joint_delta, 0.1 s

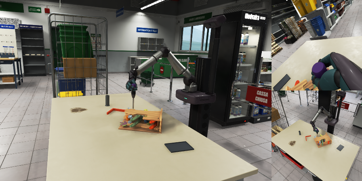R joints 25 45 14 81 66 62 -46, 633 65 257, -22 84 -50, 97 25 -2, 0, tips 17 42 122, 23 54 123, 6 55 123, -10 44 56, -22 42 51. Torso joints 643. Base. Camera 1202 1401 573, -38 -90 -22, -92 39 3

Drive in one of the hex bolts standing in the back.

R500503500500500499500500t501516493i498492497m499493496r500500500l501499500
